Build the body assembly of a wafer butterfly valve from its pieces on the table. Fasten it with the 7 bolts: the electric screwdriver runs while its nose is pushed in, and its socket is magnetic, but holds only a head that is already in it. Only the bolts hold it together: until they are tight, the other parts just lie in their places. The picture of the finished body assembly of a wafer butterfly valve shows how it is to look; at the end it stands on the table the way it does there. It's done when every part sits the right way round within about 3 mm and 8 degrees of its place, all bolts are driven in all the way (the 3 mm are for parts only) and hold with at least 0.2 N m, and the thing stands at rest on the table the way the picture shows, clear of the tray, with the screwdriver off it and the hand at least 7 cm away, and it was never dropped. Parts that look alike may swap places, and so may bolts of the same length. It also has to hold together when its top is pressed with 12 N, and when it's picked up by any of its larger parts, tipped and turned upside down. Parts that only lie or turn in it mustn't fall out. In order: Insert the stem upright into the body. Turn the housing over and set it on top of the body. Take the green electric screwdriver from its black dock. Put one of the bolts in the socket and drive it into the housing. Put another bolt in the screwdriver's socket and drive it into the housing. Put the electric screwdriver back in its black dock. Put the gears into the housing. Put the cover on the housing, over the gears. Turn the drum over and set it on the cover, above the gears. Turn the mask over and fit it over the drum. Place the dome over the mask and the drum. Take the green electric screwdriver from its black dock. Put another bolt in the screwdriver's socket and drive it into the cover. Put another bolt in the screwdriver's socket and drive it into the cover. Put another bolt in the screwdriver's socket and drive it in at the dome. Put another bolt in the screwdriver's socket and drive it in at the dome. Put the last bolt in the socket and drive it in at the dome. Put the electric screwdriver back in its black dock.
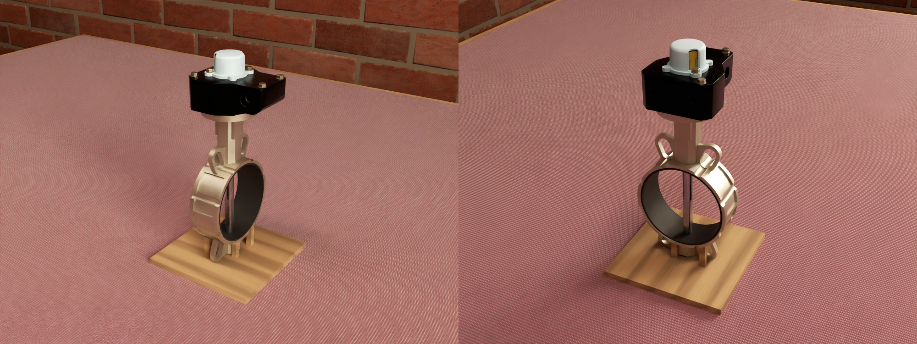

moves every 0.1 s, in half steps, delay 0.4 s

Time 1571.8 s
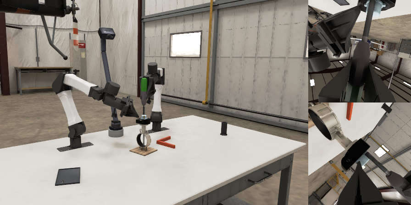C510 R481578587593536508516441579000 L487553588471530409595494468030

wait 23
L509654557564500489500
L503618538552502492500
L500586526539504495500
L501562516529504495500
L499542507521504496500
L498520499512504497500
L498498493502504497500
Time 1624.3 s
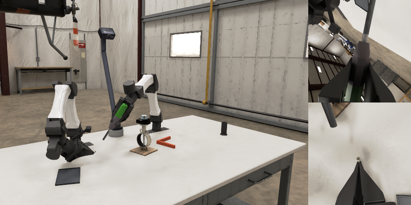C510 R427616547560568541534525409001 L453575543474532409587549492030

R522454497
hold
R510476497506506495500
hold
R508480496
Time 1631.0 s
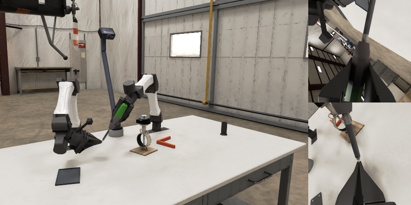C510 R436604553573553542527533410001 L453574543474532409587549492030

hold
hold
hold
hold
hold
hold
hold
hold
hold
hold
hold
hold
hold
hold
hold
hold
hold
hold
hold
hold
hold
hold
hold
hold
hold
hold
hold
hold
hold
hold
hold
hold
hold
hold
hold
hold
hold
hold
hold
R502488497497502498500 L496424492478502508500
R499492502498502499500 L499430492481500505500
L501432493
R499490502500504497500
hold
hold
L498432493
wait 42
R500488503 L496434495
R508478499502506491500 L485460503491506505500
R516466492504508482500 L471492515502512504500
R523452487506512476500 L460530532513516503500
R528438481506518469500 L452568549526520500500
R530426475508520463500 L444600563537524498500
R532414472509524459500 L437626575545528494500
R533412470 L437632578546528496500
L438626576
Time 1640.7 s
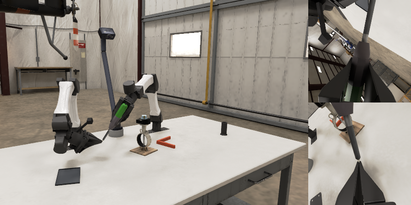C510 R436604553574553542527533410001 L452575544472533410587549492030

R529424472505522464500 L445604564538524497500
R527436475505520468500 L452574552528522496500
R523446477504516472500 L461548538520518498500
R519456482502514478500 L468522525510514500500
R513474487500508487500 L478476508495510504500
R506488492499504494500 L489436494482504506500
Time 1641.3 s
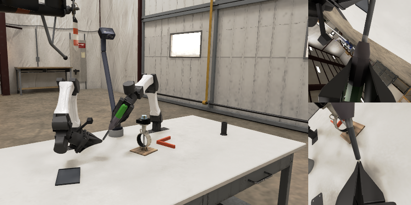C510 R436603553574552542528533410001 L452576544472534410586550492030

R500500500500500500500 L499500502500500500500
L496502502
hold
R502496501
hold
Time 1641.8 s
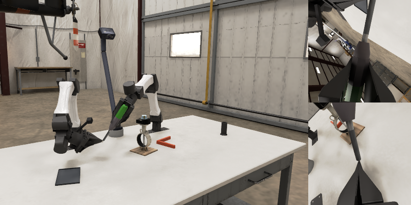C510 R436603553574552542527533410000 L453576544473534410587550493030

hold
hold
hold
L489474489
L491444485479502507500
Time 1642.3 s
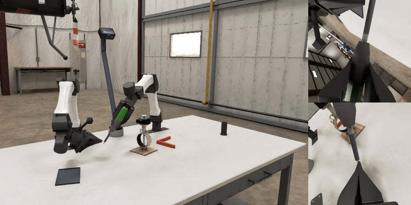C510 R436603553574553542528533410000 L453579546474539412587548496030

L495404481469500511500
L496388479465500513500
L496386479
L493386479
hold
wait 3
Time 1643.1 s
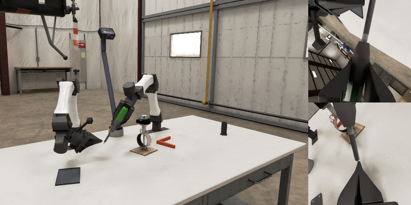C510 R436603553574553542528533410000 L454579545474539411587548496030

hold
hold
R501498498
hold
R501498498500502500500
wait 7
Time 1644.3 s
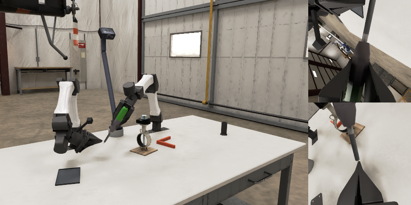C510 R436603553574553542527533410000 L454579545474538411587549496030

hold
hold
hold
hold
hold
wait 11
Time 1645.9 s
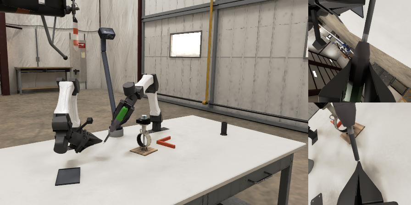C510 R436603553574553542527533410000 L454579545474538411587549495030

hold
hold
hold
hold
hold
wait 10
